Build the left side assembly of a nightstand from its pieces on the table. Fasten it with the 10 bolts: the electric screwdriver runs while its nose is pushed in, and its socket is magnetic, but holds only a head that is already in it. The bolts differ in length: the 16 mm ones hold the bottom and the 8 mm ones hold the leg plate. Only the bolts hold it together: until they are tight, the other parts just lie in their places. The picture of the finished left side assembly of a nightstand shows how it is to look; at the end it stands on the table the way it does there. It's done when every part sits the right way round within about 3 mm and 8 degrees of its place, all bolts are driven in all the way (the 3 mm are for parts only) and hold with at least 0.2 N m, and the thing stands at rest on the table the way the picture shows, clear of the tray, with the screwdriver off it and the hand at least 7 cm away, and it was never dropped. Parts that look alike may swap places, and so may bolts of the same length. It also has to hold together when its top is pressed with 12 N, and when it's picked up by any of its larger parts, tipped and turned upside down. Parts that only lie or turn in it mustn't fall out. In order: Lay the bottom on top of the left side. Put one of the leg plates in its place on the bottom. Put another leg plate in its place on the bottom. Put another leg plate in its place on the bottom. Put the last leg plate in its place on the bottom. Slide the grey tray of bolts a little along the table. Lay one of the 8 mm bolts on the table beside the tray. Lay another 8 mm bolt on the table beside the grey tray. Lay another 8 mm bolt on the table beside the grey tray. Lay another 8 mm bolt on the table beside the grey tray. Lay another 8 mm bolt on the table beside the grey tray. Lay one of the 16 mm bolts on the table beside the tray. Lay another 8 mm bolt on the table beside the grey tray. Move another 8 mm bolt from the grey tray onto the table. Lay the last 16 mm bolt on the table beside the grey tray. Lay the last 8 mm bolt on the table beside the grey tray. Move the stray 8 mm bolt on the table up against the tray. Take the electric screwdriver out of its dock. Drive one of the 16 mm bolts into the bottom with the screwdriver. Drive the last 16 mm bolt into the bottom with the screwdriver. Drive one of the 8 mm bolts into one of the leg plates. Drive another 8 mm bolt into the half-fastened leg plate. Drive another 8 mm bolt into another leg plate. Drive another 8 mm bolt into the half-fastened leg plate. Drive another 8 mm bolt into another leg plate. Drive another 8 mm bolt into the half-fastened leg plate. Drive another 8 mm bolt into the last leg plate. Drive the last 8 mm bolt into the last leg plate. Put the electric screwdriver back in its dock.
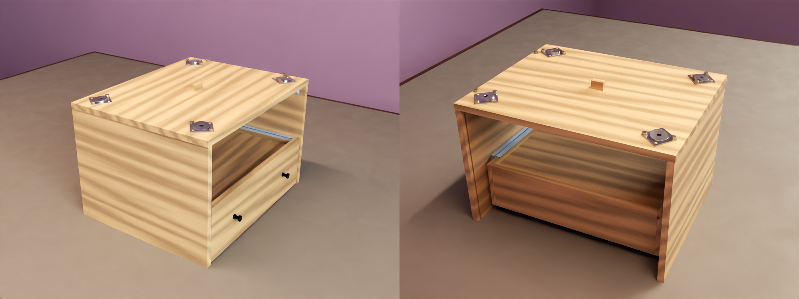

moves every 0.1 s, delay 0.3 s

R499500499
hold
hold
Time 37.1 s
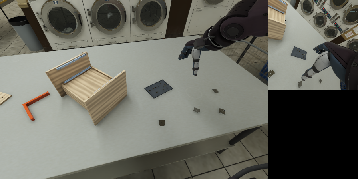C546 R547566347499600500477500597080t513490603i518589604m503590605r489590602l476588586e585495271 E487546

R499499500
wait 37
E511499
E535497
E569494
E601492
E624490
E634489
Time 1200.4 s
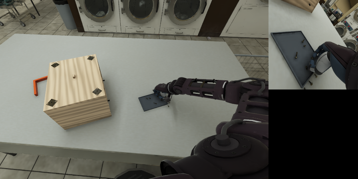C551 R535652361500600499434500575004t514528591i515551592m506537562r492534555l482533550e588572303 E474551

R504495508
hold
hold
hold
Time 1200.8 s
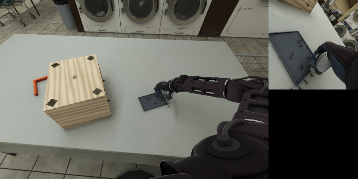C551 R536650363500600499434500575003t514528591i515551592m506537562r492534555l482533550e589570303 E474551

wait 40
R499500500499498500500
R499500501496492502500
R499500503493487504500
R498499504492484506500
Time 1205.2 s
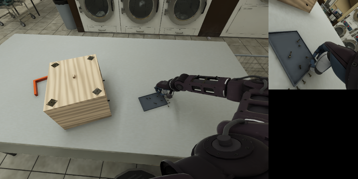C551 R536650364500600499434500575003t514528591i515551592m506537562r492534555l482533550e589570304 E474551

R498498504491481507500
R497499504491479508500
R497499505491479508500
R497502502493484506500
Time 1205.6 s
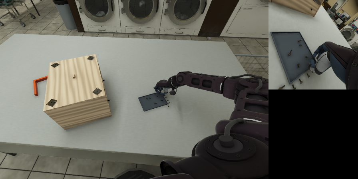C551 R536650364496599490423503564003t514528591i515551592m506537562r492534555l482533550e586572306 E474551

R496505497496491503500
R497505496
hold
hold
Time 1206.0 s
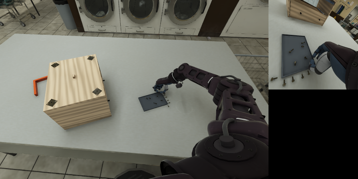C551 R536650365490596476408500540002t514528591i515551592m506537562r492534555l482533550e575580311 E474551

hold
hold
hold
hold
hold
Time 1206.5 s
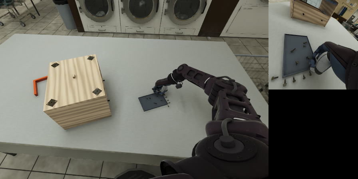C551 R535651365490596474407500538002t514528591i515551592m506537562r492534555l482533550e574581312 E474551

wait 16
R499499498
R498499496500502500500
R498500495500503500500
R498500495500503500500
R498501495500503500500
R497501494500503500500
R498501495500503500500
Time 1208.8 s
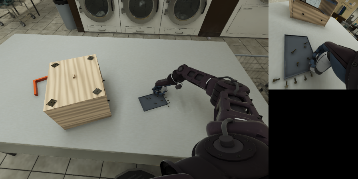C551 R534651364489596474408500540002t514528591i515551592m506537562r492534555l482533550e575580311 E474551

R499501497
R499502499
R499503500
R500503499
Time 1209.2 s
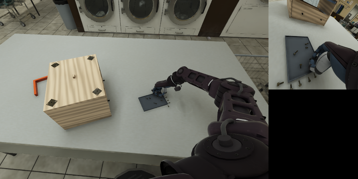C551 R534652362488596475410500544002t514528591i515551592m506537562r492534555l482533550e578580309 E474551

R500502499
R499502499
R499502499
R499499499
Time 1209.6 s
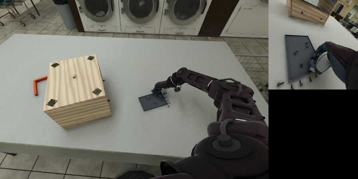C551 R534653362488596475410500544002t514528591i515551592m506537562r492534555l482533550e577581309 E474551

hold
hold
hold
hold
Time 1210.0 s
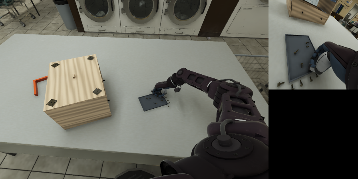C551 R534654362488596475410500544002t514529591i515551592m506537562r492534555l482533550e577581309 E474551

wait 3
R499500500
Rt500502500i500497500
R499500500t500504500i501495500
Rt500504500i501495500
R500498500t500504500i501495500
R499500499t500503500i500496499
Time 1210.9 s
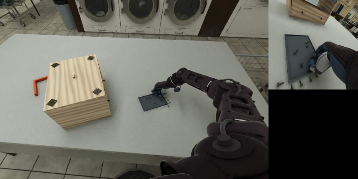C551 R534654362488596475410500544001t515529591i515549592m506537562r492534555l482533550e577581309 E474551

R499501499t500504500
Rt500500499
Rt500502498i501496498m500500499r500500499l500500499
Rm500500497r500500497l501500498
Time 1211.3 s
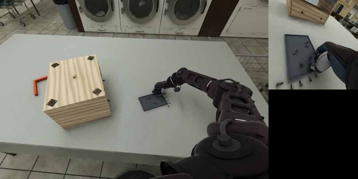C551 R534654362488596475410500544000t515533591i516544592m506537562r492534555l482533550e577581309 E474551

hold
Rm500500497l500500498
Rm500500497r499500498l500500498
Rl500500498
